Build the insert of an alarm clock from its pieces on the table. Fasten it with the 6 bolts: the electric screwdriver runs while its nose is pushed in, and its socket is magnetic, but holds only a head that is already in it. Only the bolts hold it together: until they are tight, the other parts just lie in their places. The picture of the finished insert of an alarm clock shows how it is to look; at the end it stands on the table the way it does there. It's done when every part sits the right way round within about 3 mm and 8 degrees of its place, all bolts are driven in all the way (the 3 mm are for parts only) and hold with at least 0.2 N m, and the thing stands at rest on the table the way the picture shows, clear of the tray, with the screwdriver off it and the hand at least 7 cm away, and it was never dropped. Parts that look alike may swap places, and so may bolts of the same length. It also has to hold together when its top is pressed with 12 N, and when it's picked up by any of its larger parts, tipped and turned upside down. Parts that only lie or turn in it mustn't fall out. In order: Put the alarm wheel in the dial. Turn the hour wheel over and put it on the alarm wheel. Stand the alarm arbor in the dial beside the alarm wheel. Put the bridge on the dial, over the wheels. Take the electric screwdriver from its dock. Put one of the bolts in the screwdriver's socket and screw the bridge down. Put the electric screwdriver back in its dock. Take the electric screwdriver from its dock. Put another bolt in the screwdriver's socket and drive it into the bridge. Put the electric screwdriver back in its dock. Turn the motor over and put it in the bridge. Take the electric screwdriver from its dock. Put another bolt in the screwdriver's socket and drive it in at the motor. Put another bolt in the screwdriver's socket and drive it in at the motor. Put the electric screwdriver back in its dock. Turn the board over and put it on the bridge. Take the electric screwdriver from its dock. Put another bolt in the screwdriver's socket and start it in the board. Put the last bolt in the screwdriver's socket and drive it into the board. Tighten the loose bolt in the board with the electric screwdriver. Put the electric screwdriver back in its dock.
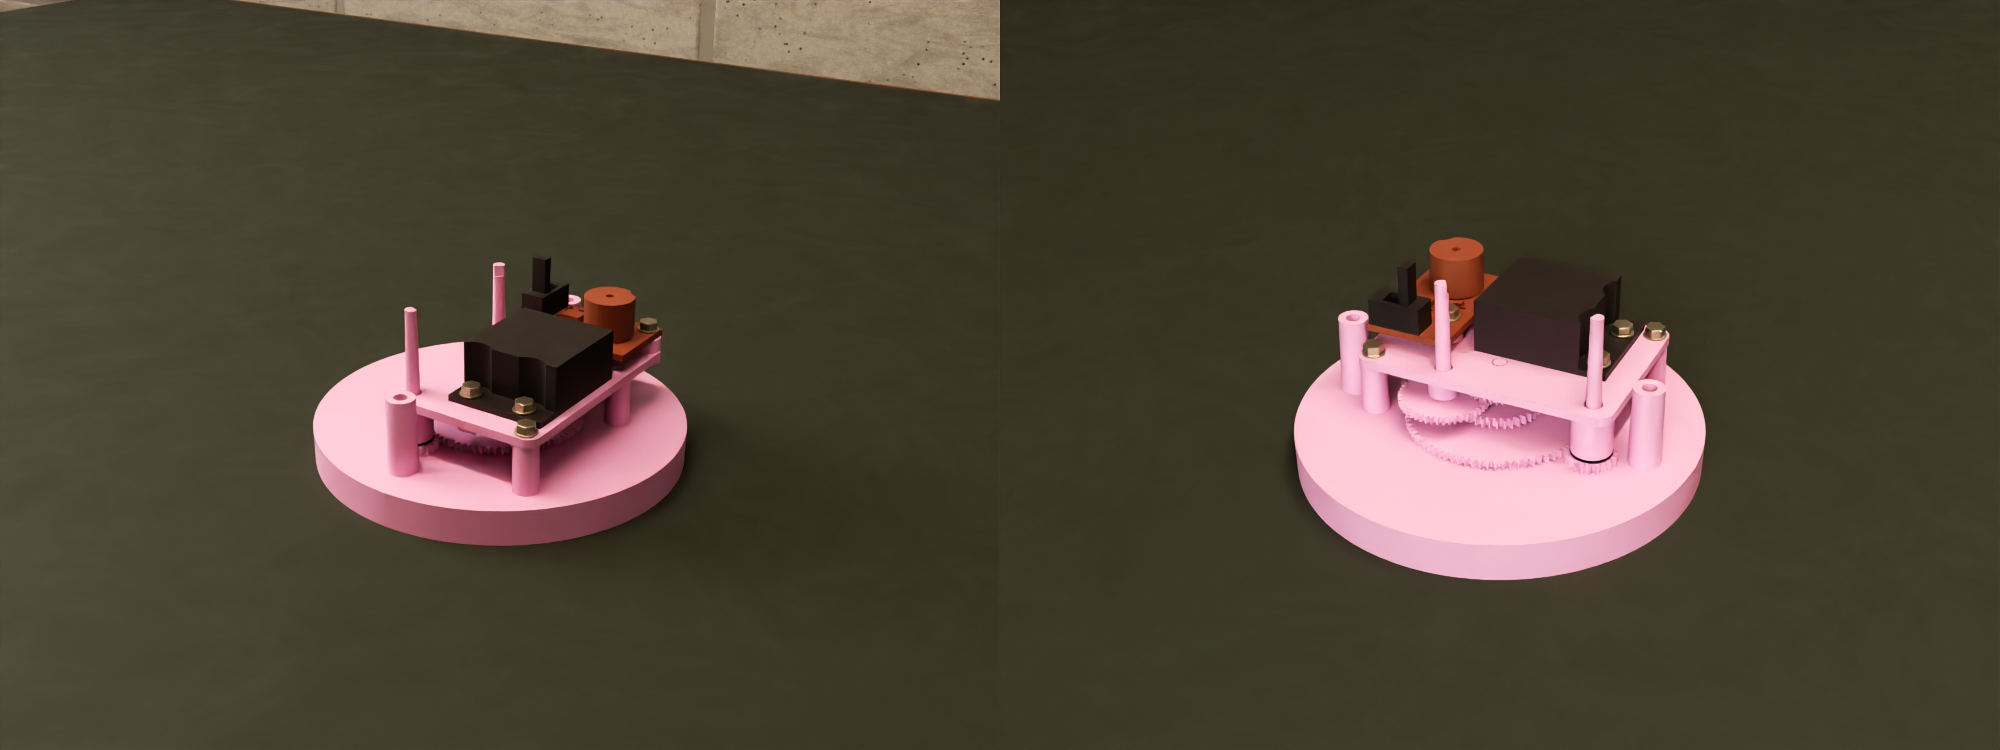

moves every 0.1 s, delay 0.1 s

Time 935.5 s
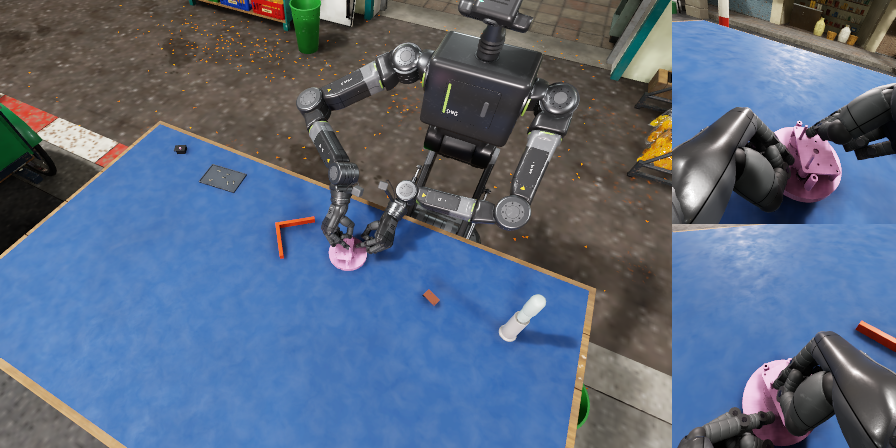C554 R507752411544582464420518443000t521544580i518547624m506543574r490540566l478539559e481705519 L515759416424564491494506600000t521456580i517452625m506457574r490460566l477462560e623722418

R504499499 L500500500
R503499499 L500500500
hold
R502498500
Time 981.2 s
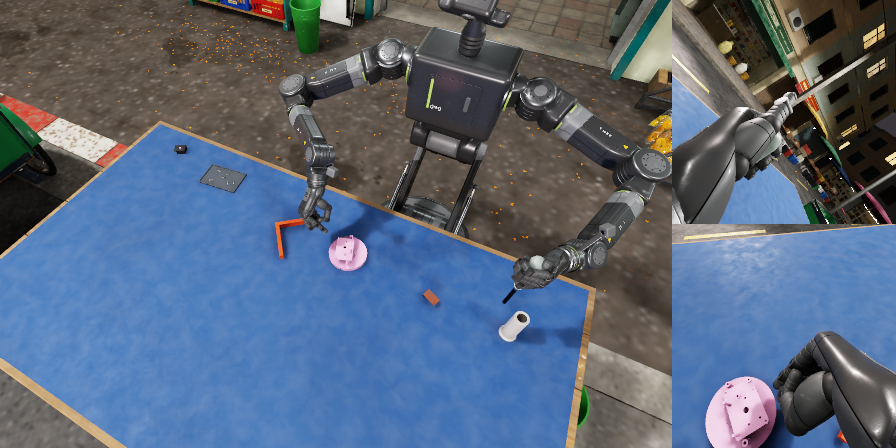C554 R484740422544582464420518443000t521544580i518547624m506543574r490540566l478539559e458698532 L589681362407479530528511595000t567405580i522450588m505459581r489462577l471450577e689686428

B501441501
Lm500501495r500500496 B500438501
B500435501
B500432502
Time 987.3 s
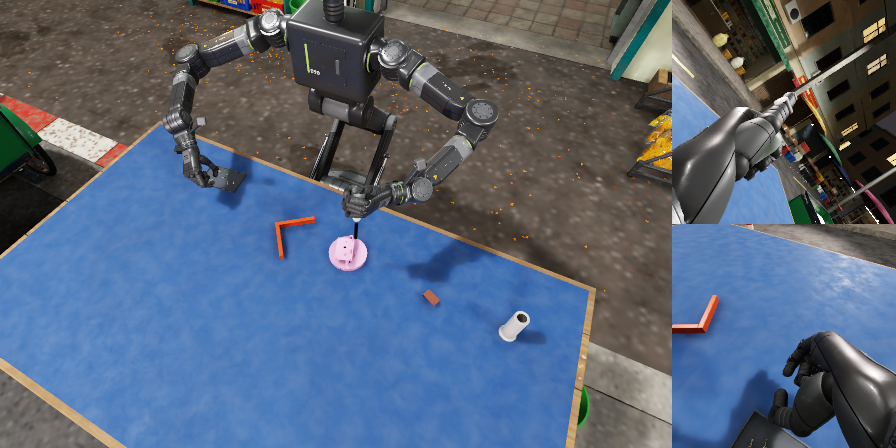C554 R396745474553585499490505401005t517531605i519558606m506543573r490541565l479539559e370699576 L500681410407479529527511596000t567405580i522451587m505460581r489462576l471451576e602686476

R502503504497481502500t500499502i498507503m500500502r500500502l500500502
R502503504497481502500t499494503i497512506r500500502l500500502
R501503504498481502500t499493503
R501502504498481502500t500497502r500500501l500500501
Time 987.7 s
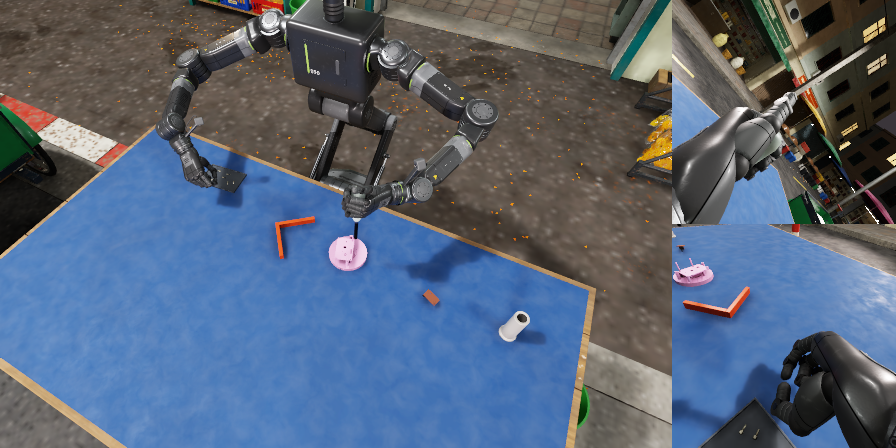C554 R397747476549587510518501402003t518534605i519561607m506543574r490540565l479539559e372701571 L500681410407479529527511596000t567405580i522451587m505460581r489462576l471451576e602686476

R502502504498481502500
R502502504497481503500
R501502504497481503500
R501502505498481502500
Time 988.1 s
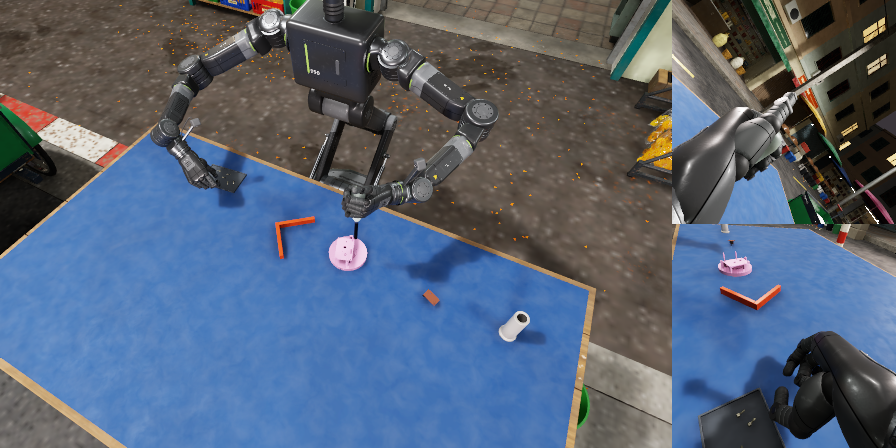C554 R397748477542589520544499410006t518532606i518562608m506543574r490540566l479539560e374702564 L500681410407479529527511596000t567405580i522451587m505460581r489462576l471451576e602686476

R501502505498481502500
R502503505498482502500
R502503505498482502500
R502502505498481502500e506495483
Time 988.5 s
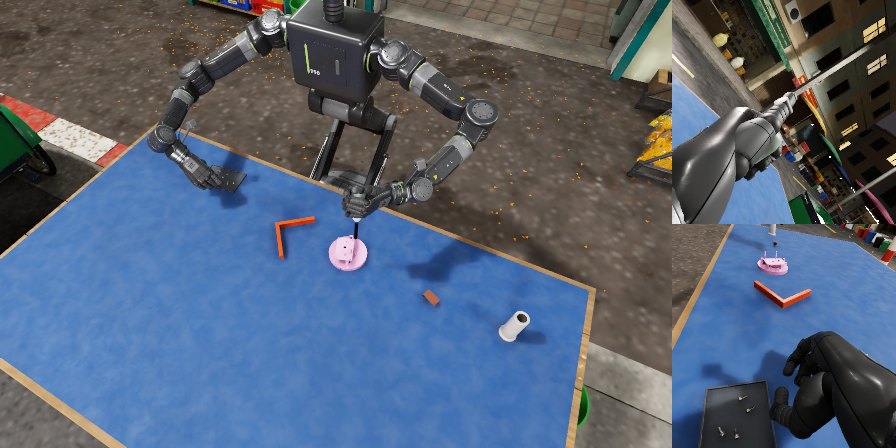C554 R398750479533591527566498425006t518532606i518562608m506543574r490540566l479539560e377703557 L500681410407479529527511596000t567405580i522451587m505460581r489462576l471451576e602686476

R502502505497481502500
R502502505497481502500
R502502506498481502500
R502502506498481502500
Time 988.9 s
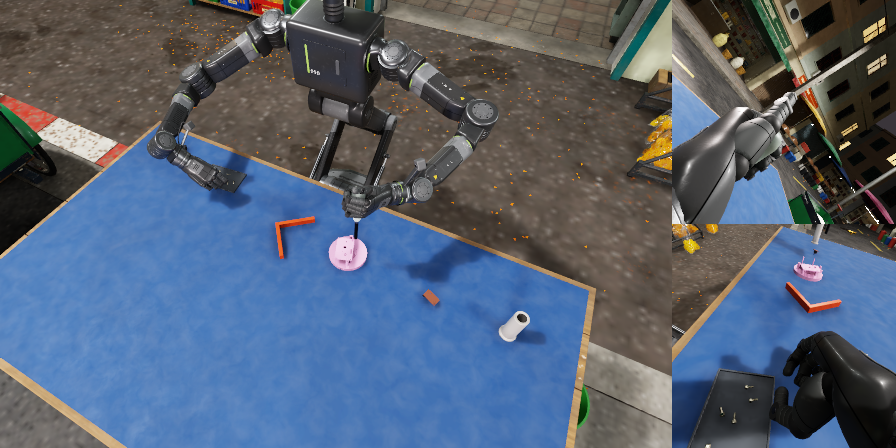C554 R398751481522592531585498447006t518532606i518562608m506543574r490540566l479539560e379701550 L500681410407479529527511596000t567405580i522451587m505460581r489462576l471451576e602686476

R503502506498482502500
R503504505498484502500
R502510506499489502500
R502515507499493501500
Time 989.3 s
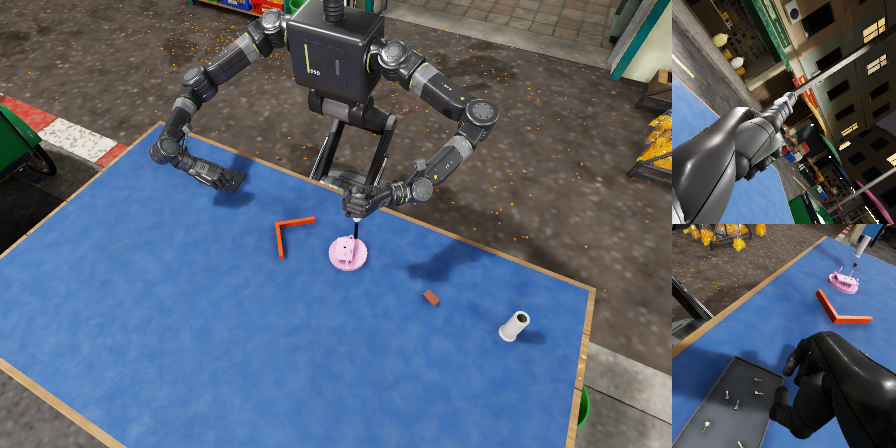C554 R399753483511594533595500469006t518532606i518562608m506543574r490540566l479539560e382701546 L500681410407479529527511596000t567405580i522451587m505460581r489462576l471451576e602686476

R501517508
R500515506
R500509504
hold
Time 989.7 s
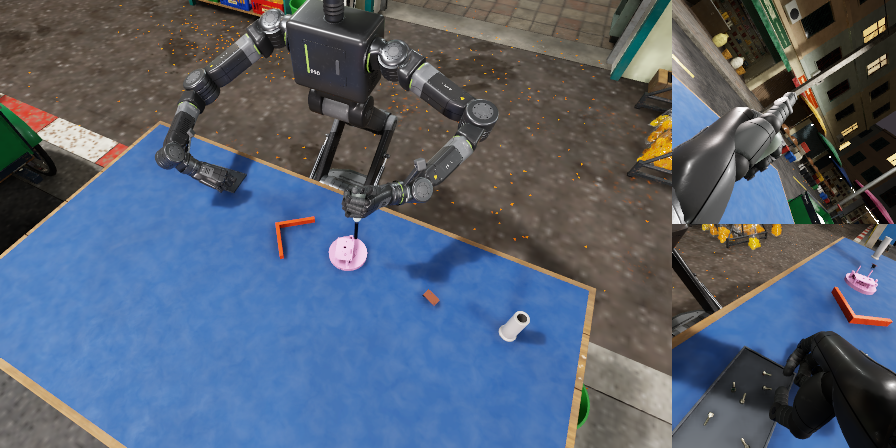C554 R399760486509594533596500473006t518532606i518562608m506543574r490540566l479539560e382704547 L500681410407479529527511596000t567405580i522451587m505460581r489462576l471451576e602686476

hold
hold
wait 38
R499500502
R500502503
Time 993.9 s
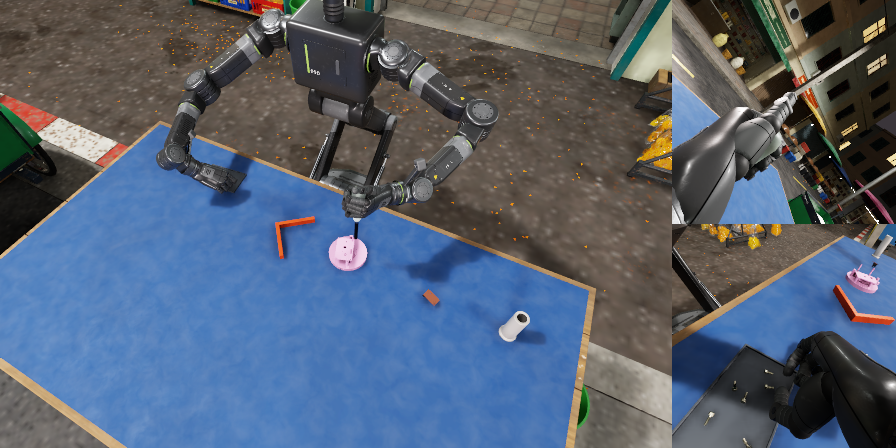C554 R399760486509594533596500473006t518532606i518562608m506543574r490540566l479539560e382704547 L500681410407479529527511596000t567405580i522451587m505460581r489462576l471451576e602686476

R500504503
R500504503
R500504504
R500504504
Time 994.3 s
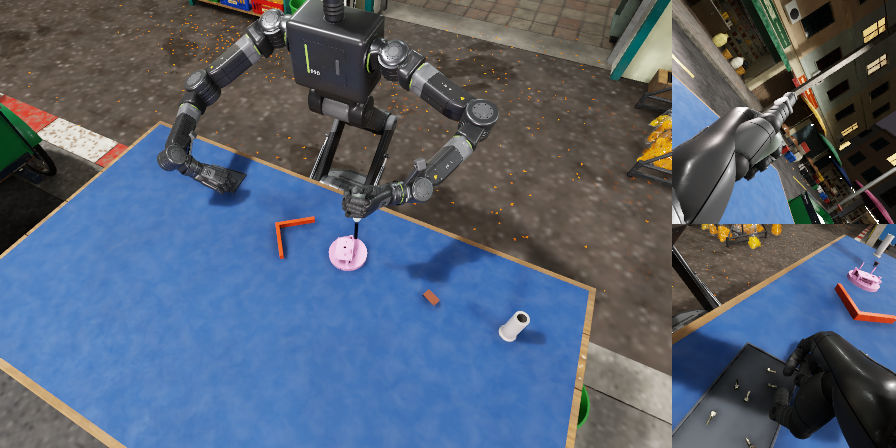C554 R399762487509594533596500473006t518532606i518562608m506543574r490540566l479539560e382705548 L500681410407479529527511596000t567405580i522451587m505460581r489462576l471451576e602686476

R500504504
R500504503
R500504503
R500504503
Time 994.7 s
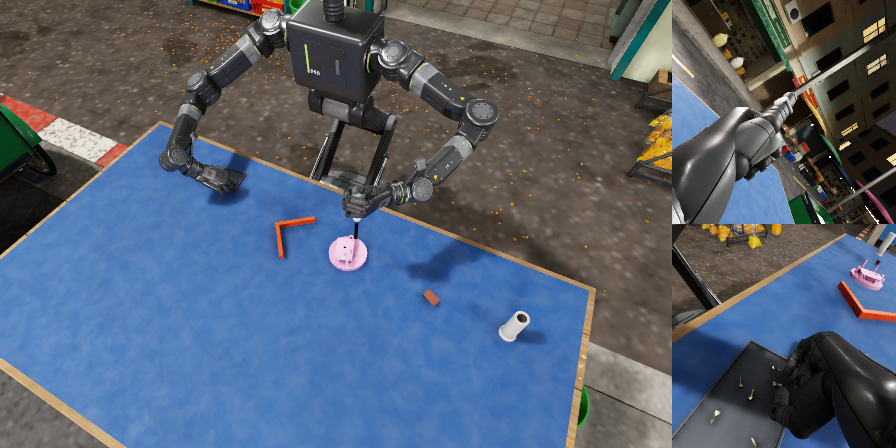C554 R399764488509594533596500473006t518532606i518562608m506543574r490540566l479539560e382706549 L500681410407479529527511596000t567405580i522451587m505460581r489462576l471451576e602686476

hold
R500501502
R500501501
R500501501
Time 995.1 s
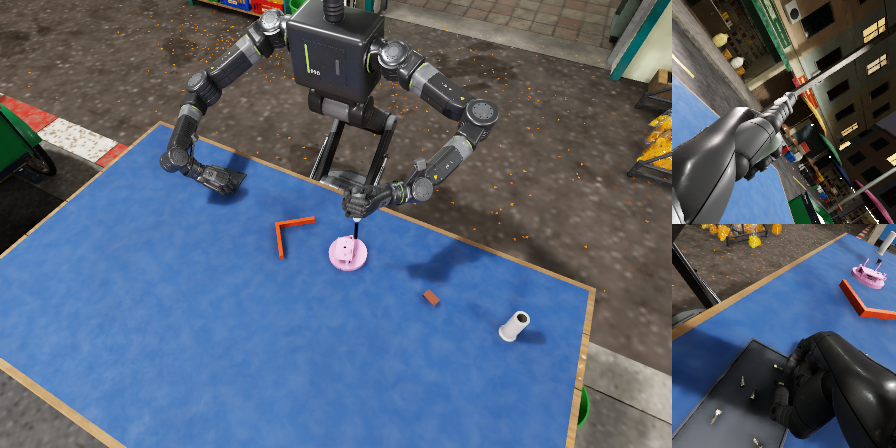C554 R399766488509594533596500473006t518532606i518562608m506543574r490540566l479539560e382707549 L500681410407479529527511596000t567405580i522451587m505460581r489462576l471451576e602686476

R500501501
R500501502
hold
R500501501
R500499501
hold
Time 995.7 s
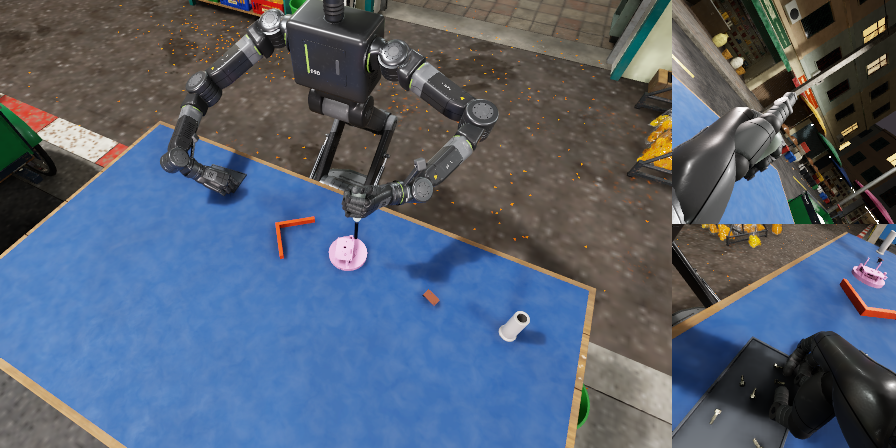C554 R400766488509594533596500473006t518532606i518562608m506543574r490540566l479539560e383707549 L500681410407479529527511596000t567405580i522452587m505460581r489462576l471451576e602686476

Rt499500500
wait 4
R499500501
R500501502
R501502502t500504500i500495500
hold
R500502502
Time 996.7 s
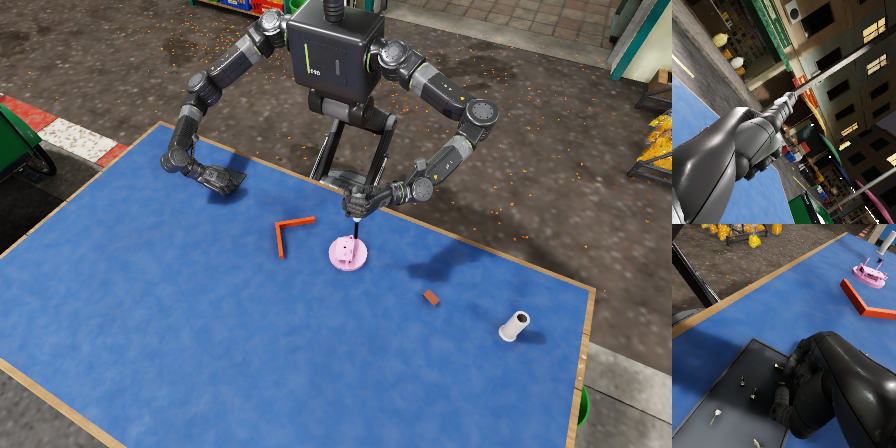C554 R400766488509594532596500473003t518534606i518560607m506543574r490540566l479539560e383707549 L500681410407479529527511596000t567405580i522452587m505460581r489462576l471451576e602686476

Rt500502501i501496501
Ri501496501
Rt499501501i500496501
Rt500502500i500495500
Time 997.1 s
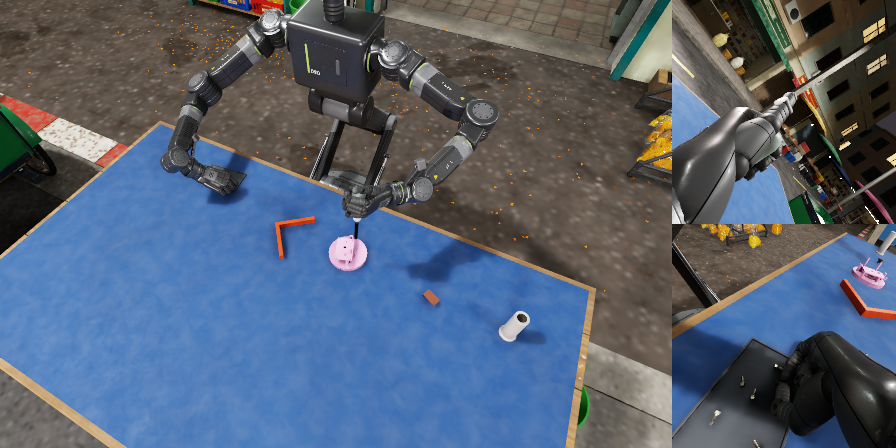C554 R400766488509594532596500473000t518537606i519555608m506543574r490540566l479539560e383707549 L500681410407479529527511596000t567405580i522452587m505460581r489462576l471451576e602686476

Rt500503500
hold
Rt499503500
R500501502t499500499i500498499m500500499r500500499
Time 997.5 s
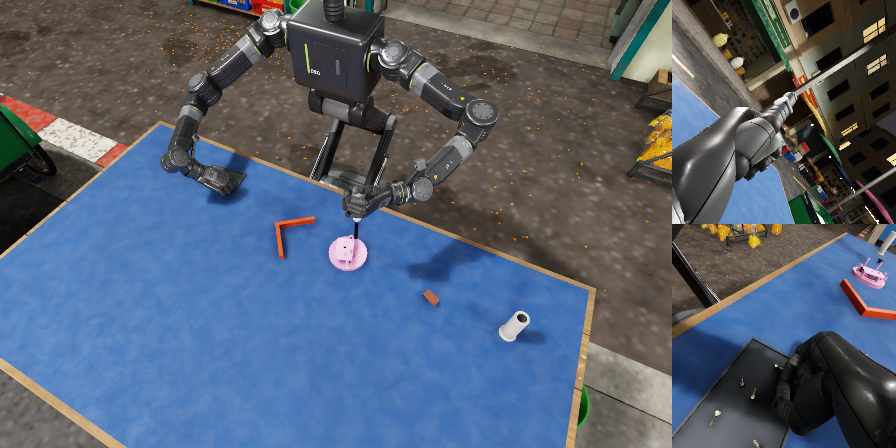C554 R400766488509594532596500473000t518539606i519552608m506543574r490540566l479539560e383707549 L500681410407479529527511596000t567405580i522452587m505460581r489462576l471451576e602686476

R500499502t500503498i501496498m500500497r500500497l501501498
R500497502t500505497i501494496
R500494502m500500497r500500497l501500497
R500491501m500500497r500500497l500500497
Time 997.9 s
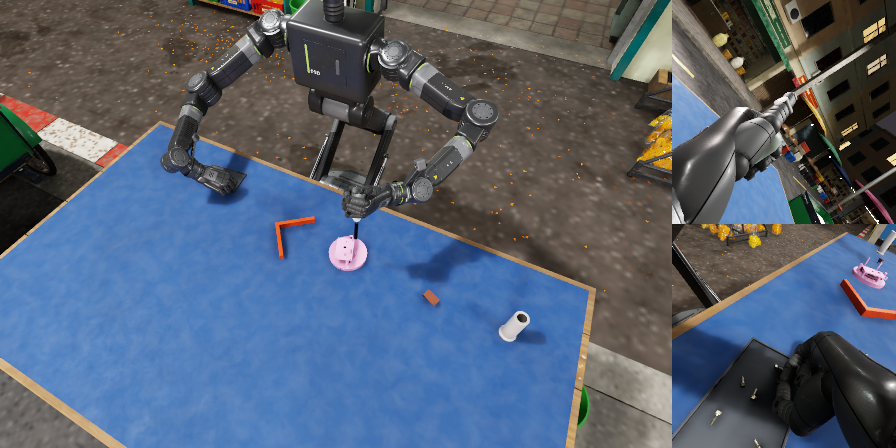C554 R400766488509594533596500473000t518538606i519551608m506543572r491540564l479540558e382707550 L500681410407479529527511596000t567405580i522452587m505460581r489462576l471451576e602686476

R500490501m500500497
R499492500m500500497r499500497l500500498
Rm500500497r499500497l501501498
Rm500500497l501501498
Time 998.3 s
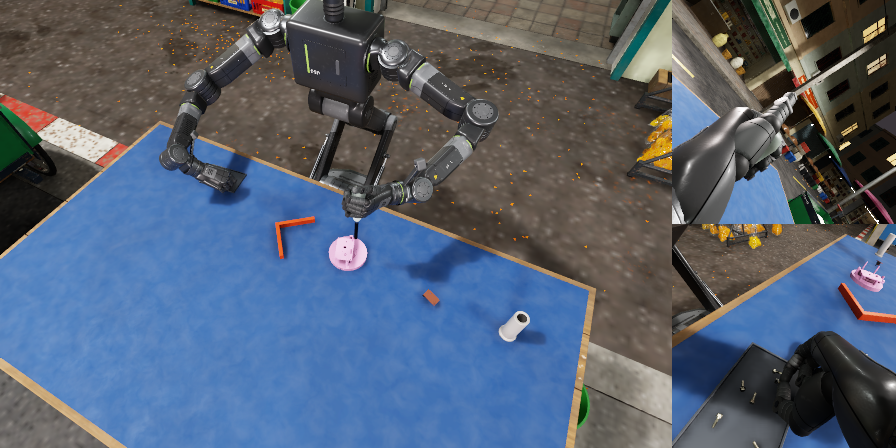C554 R400763488509594533596500473000t518539606i519551608m506543568r490540560l479539555e382706550 L500681410407479529527511596000t567405580i522452587m505460581r489462576l471451576e602686476

R500499501m500500497r500501497l500501498
Rm500500497l500500498
Rm500501498l500501498
Rr500501499
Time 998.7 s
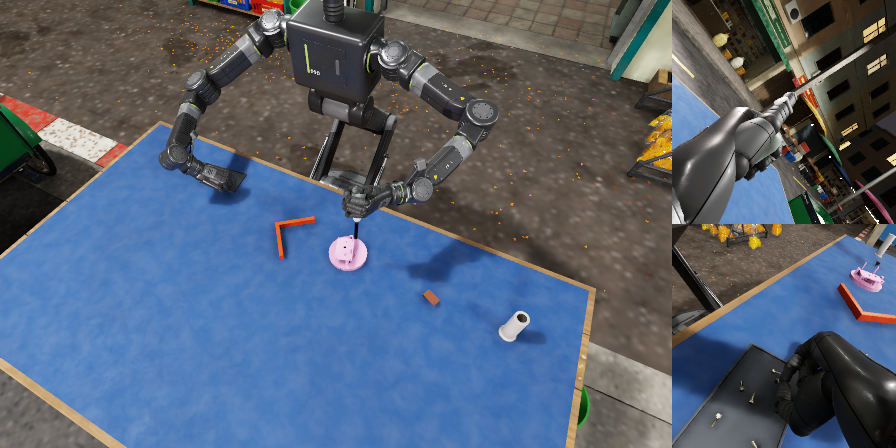C554 R400763488509594533596500473000t518539606i519551608m506543564r490541557l479540552e382706550 L500681410407479529527511596000t567405580i522452587m505460581r489462576l471451576e602686476

Rm500501499l500501499
Rm500501499r500501499
Rr500501499
hold
hold
hold
Rr499501500
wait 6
Rt501506498
hold
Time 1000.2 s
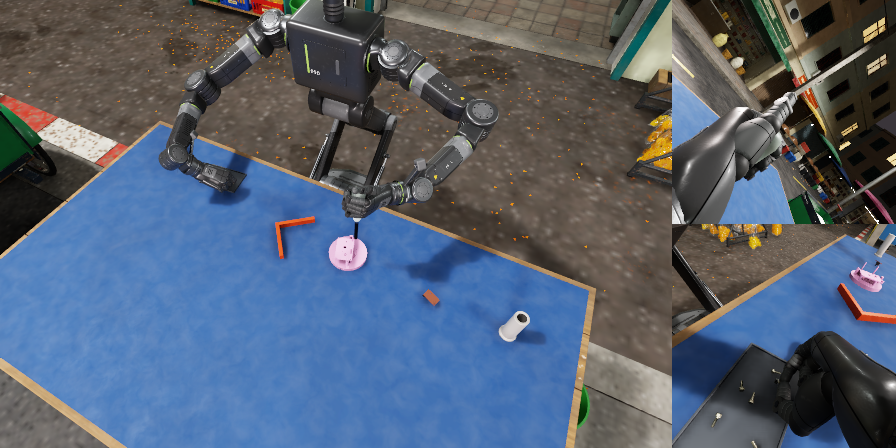C554 R400763488509594533596500473000t518539606i519551608m506545563r489543556l478542551e382706550 L500681410407479529527511596000t567405580i522452587m505460581r489462576l471451576e602686476

hold
Rt501505497i501494496
hold
hold
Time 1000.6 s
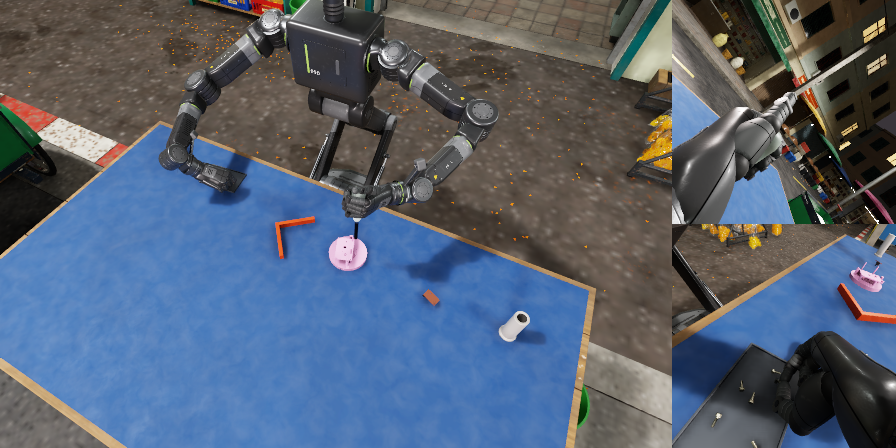C554 R400763488509594533596500473000t518539606i519551608m506545563r489543556l478542551e382706550 L500681410407479529527511596000t567405580i522452587m505460581r489462576l471451576e602686476

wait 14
L499498502
R500497501500501501500 L497499507498501500500
R501495501 L494500514497502500500
R501492502501502500500 L488503523495504500500
R501489502502502500500 L483505530493505501500
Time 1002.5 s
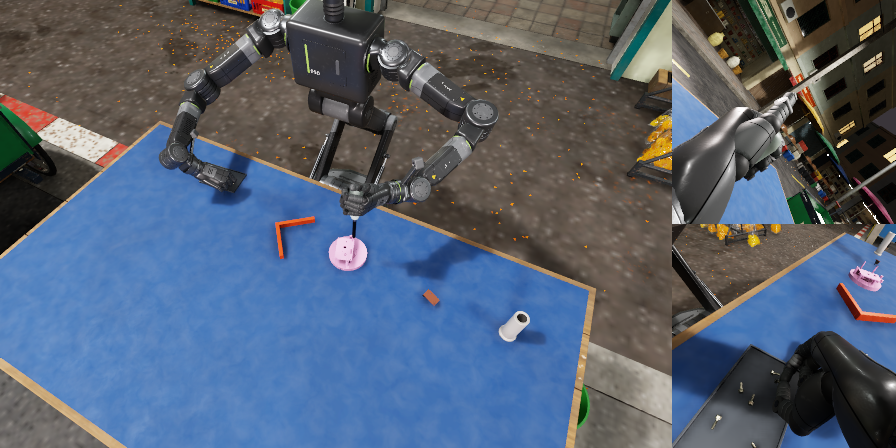C554 R400761488509594533596501471000t518539606i519551608m506545563r489543556l478542551e381705550 L498682415408479532529515594000t567405580i522452587m505460581r489462576l471451576e602687477

R501489501502502500500 L478508537491506502500
R501490499502502500500 L475509542490507502500
R501492500503503500500 L476510543489507501500
R501492500503503501500 L478511541489507501500
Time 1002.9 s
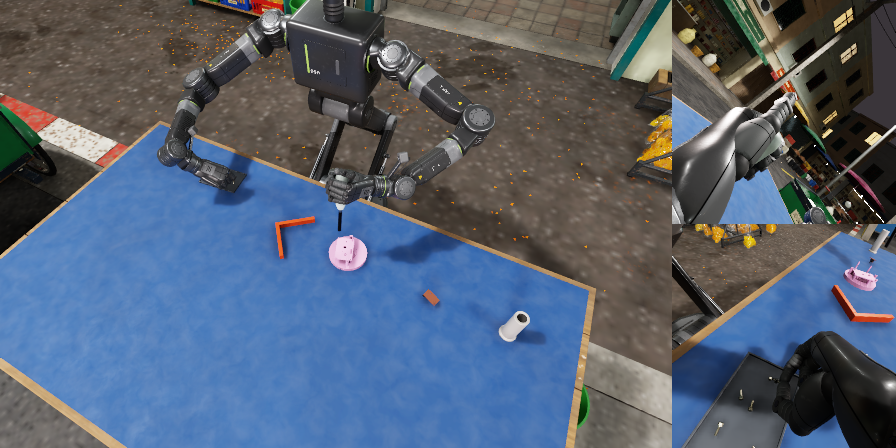C554 R401757488510592537594503467000t518539606i519551608m506545563r489543556l478542551e381704550 L488687434412482544538530587000t567405580i522452587m505460581r489462576l471451576e601692477

R502493500503503501500 L478512542489508502500
R502494500503503501500 L477511545489508502500
R502496500502503500500 L476510547489507502500
R502495500502503500500 L475509547489507501500
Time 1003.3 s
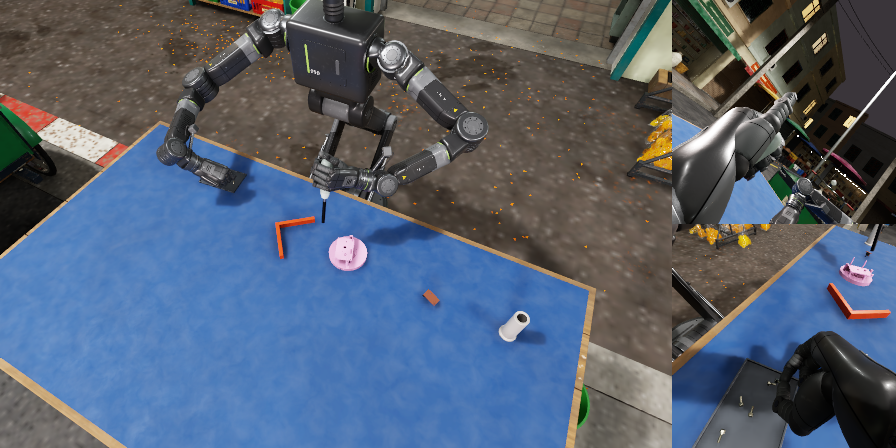C554 R402755487511591539593505464000t518539606i519551608m506545563r489543556l478542551e381703549 L480692450417486554545542579000t567405580i522452587m505460581r489463576l471451576e597699476

R502495500503503501500 L475510546489508501500
R502495500503503501500 L476511545489508501500
R502496500503503500500 L476512544489507502500
R502494500503503500500 L476510543489507502500
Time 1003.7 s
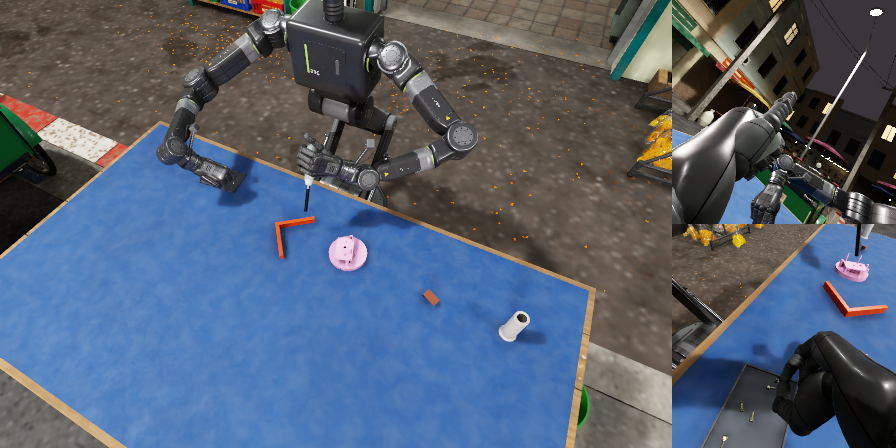C554 R402753487512590543591507460000t518539606i519551608m506545563r489543556l478542551e381703548 L470698469424493565551555566000t567405580i522452587m505460581r489463576l471451576e590706474

R502494500503503501500 L476510543489507501500
R502494500503503501500 L475511543489508501500
R502494500503503500500 L475512544489508502500e473513492
R501495499503503500500 L475511544489507502500
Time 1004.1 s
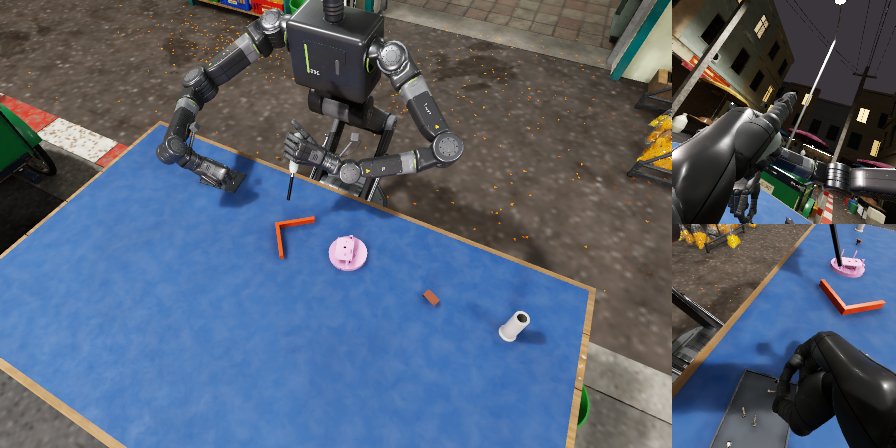C554 R403751487513588546589510456000t518539606i519551608m506545563r489543556l478542551e381702548 L459703487432501573556565551000t567405580i522452587m505460581r489463576l471451576e580713472

R502495499503503501500 L475510544488507502500m500500495
R503495500503503501500 L476509542489507501500
R503494500503503501500 L476509542489507501500l500501498
R503495500503503500500 L476509542489507502500
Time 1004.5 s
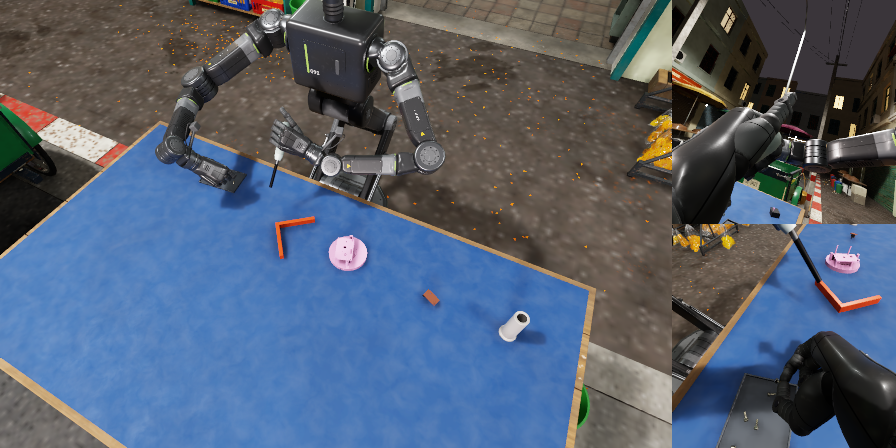C554 R404749486515585550587513453000t518539606i519551608m506545563r489543556l478542551e381701547 L449708506439511579558573535000t567405580i522452587m505460580r489463576l471452576e567718470

R503495500503503500500 L476508543488507502500
R503494500503503501500 L477507544488507502500i500502495r499500496
R503493500502503501500 L478508544489507502500m500500495
R503494500502503501500 L477510543489507501500
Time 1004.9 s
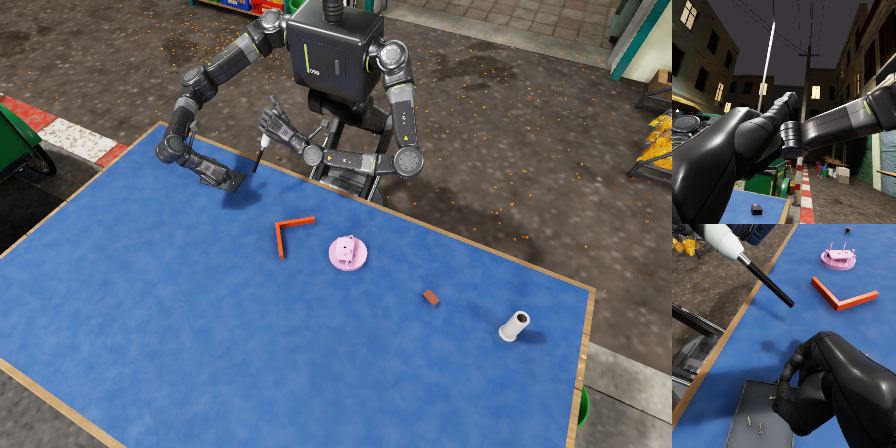C554 R405747486516583553585515450000t518539606i519551608m506545563r489543556l478542551e381700546 L440713524447521582558579517000t567405580i522452587m505460580r489463575l471452576e552721469

R502494499503503501500 L479509536490506501500r500500496
R502494498503503501500 L483507525492504501500m500500495
R503494498503503500500 L487507511495503501500
R503494500503503500500 L490507499
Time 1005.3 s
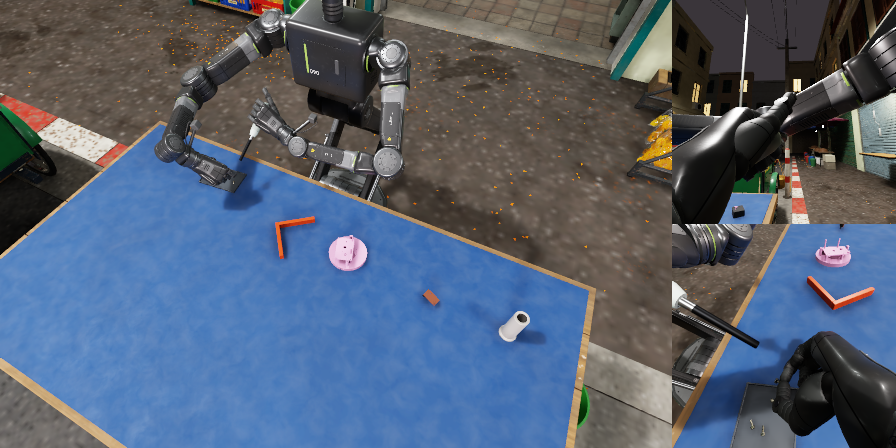C554 R406745485518581555583518447000t518539606i519551608m506545563r489543556l478542551e382700545 L432717535453529583558581505000t567405580i522452587m505460580r489463575l471452576e539722469

R503495500502502501500 L492507492498500500500
R502496500502501501500 L494506491498500500500
L496503494m500500495r500500496
hold
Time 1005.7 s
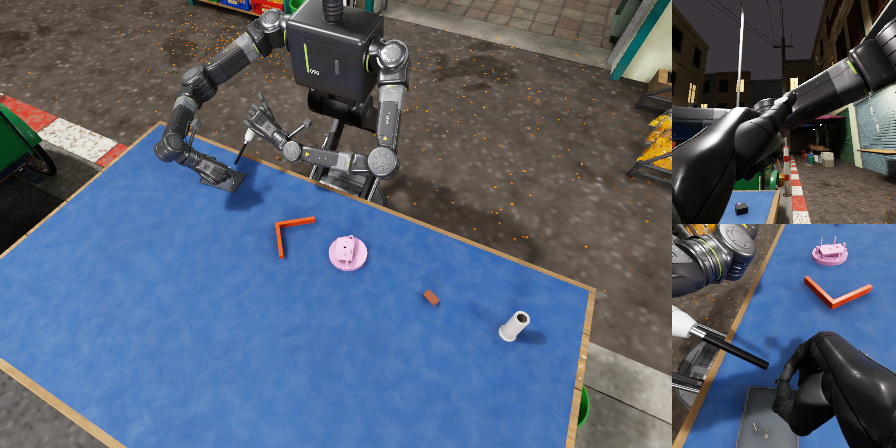C554 R406744485519580557581520446000t518539606i519551608m506545563r489543556l478542551e382699545 L428720532453530583558582503000t567405580i522452587m505460580r489463575l471452576e536721469

hold
hold
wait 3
L502498500499500501500
hold
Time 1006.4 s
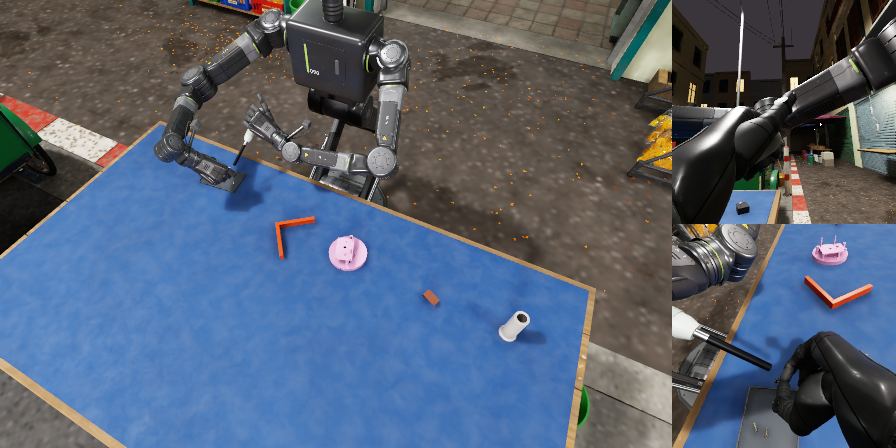C554 R406744485519580557582520446000t518539606i519551608m506545563r489543556l478542551e382699545 L428720532453529583557582503000t567405580i522452587m505460580r489463575l471452576e536721469

hold
hold
L501499501
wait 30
L502499500
L504501500498501502500
L504503500497502503500
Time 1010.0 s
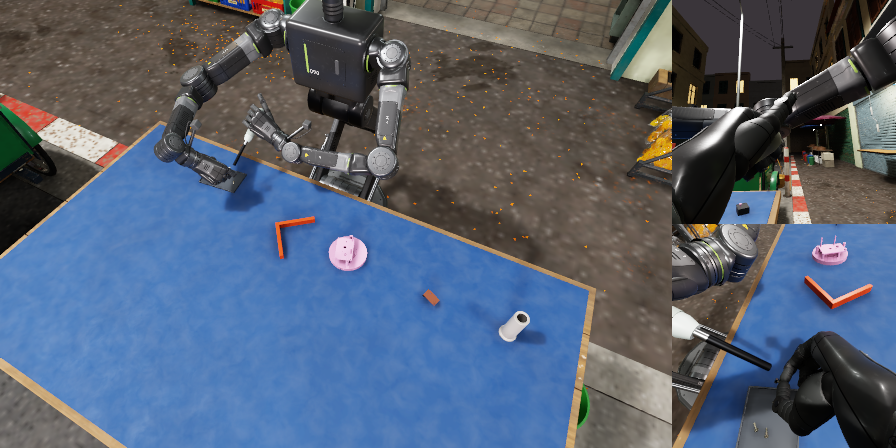C554 R406744485519580557582520446000t518539606i519551608m506545563r489543556l478542551e382699545 L429721532453529583556583503000t567405580i522452587m505460580r489463575l471452576e536721469

L504503500497502503500
L504503501497502503500
L504503500497502504500
L504503500497503504500
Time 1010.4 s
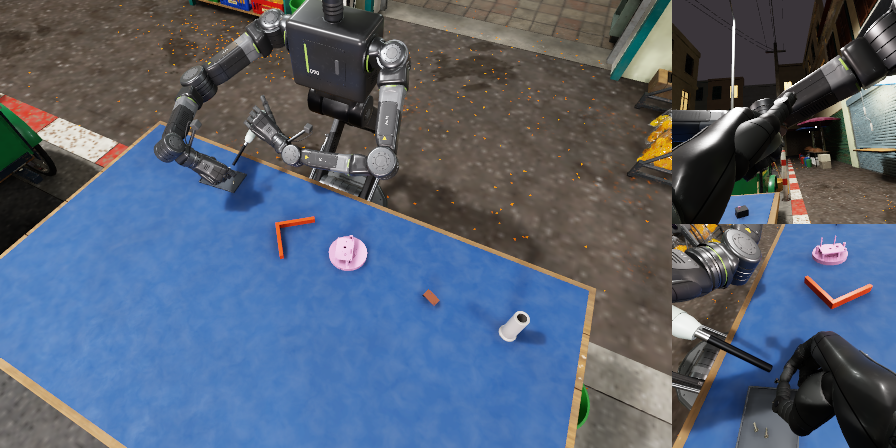C554 R406744485519580557582520446000t518539606i519551608m506545563r489543556l478542551e382699545 L430723532454530584552586498000t567405580i522452587m505460580r489463575l471452576e536722469

L504503500497503504500
L503504500497502503500
L503504500497502503500
L503502501
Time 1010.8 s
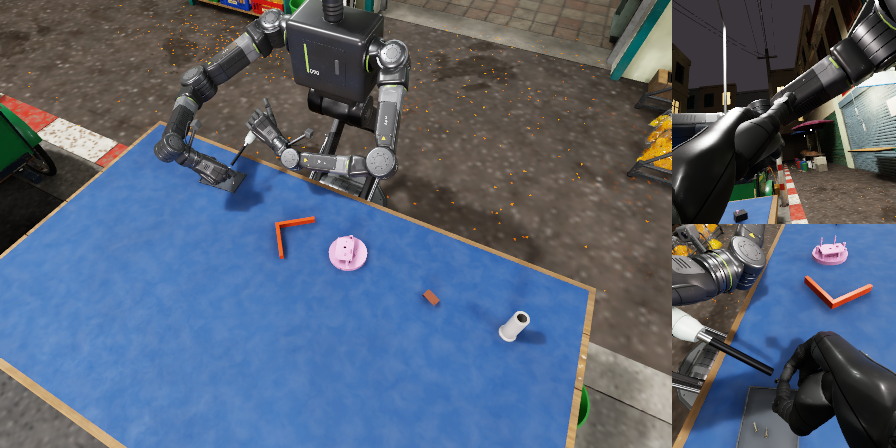C554 R406744485519580557582520446000t518539606i519551608m506545563r489543556l478542551e382699545 L431725532456530584548587494000t567405580i522452587m505460580r489463575l471452576e535722470

hold
hold
L501498500499500501500
hold
hold
